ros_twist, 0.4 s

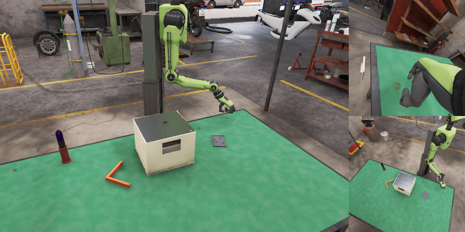R 455 -212 43, 0 0 -100, 99 -15 0, 16, tips 17 25 106, 18 69 108, 6 44 74, -10 40 66. Base. Camera 338 -1704 846, -14 86 -49, 99 17 1

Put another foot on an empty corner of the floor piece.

twist: {linear: {x: 0.004, y: 0.009, z: -0.023}, angular: {x: 0.01, y: -0.03, z: 0.05}}
gripper: {position: 0.016}
thumb: {thumb_x: 0.000, thumb_y: 0.000, thumb_z: 0.000}
index: {index_x: 0.000, index_y: 0.000, index_z: 0.000}
middle: {middle_x: 0.000, middle_y: 0.000, middle_z: 0.000}
ring: {ring_x: 0.000, ring_y: 0.000, ring_z: 0.000}
cmd_vel: {linear: {x: 0.000, y: 0.000}, angular: {z: 0.000}}
